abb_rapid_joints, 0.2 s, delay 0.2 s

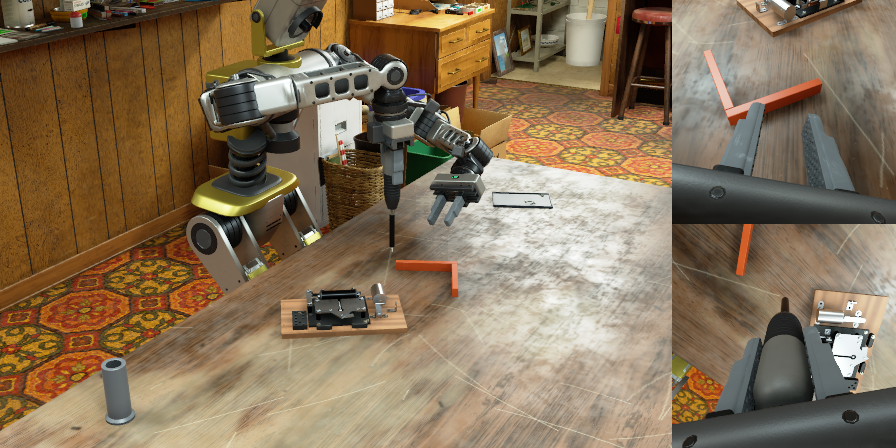R joints 113 46 -98 99 -73 93 -2, 449 -196 248, 2 4 -100, 82 -58 0, 32. L joints 46 33 -56 90 -76 56 -71, 463 -3 88, 0 -88 -48, -98 9 -18, 32. Torso joints 347. Base. Camera 1278 -1694 853, -50 78 -38, 84 53 -2
T_ROB_R: MoveAbsJ [112.7,45.8,-98.5,99.0,-72.8,92.5,-1.9], vmax, fine, tool0;
T_ROB_R: g_MoveTo 32.3;
T_ROB_L: MoveAbsJ [46.4,32.8,-55.7,90.2,-76.3,55.7,-70.8], vmax, fine, tool0;
T_ROB_L: g_MoveTo 32.3;
Set_torso [347.4];
Set_base [0.0,0.0,0.0];

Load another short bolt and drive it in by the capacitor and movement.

T_ROB_R: MoveAbsJ [112.2,56.3,-100.0,101.1,-76.6,93.2,1.1], vmax, fine, tool0;
T_ROB_R: g_MoveTo 0.0;
T_ROB_L: MoveAbsJ [52.8,42.4,-56.9,90.3,-79.6,68.3,-80.1], vmax, fine, tool0;
